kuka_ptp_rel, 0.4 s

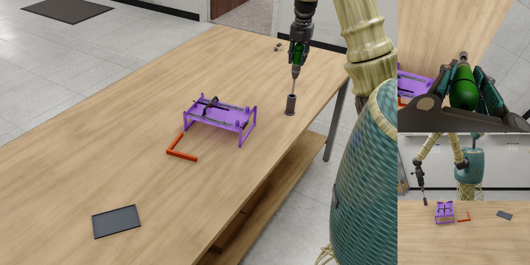R joints 156 18 -75 119 28 -41 11, 243 -764 270, 0 -2 -100, -95 32 -1, 35. Torso joints 608. Base. Camera 414 646 946, 14 -78 -61, -99 -15 -3

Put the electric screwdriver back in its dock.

PTP_REL {A1 -1.19, A2 3.91, A3 2.04, A4 0.86, A5 2.50, A6 4.97, A7 -2.07}
GRIP(25.4)
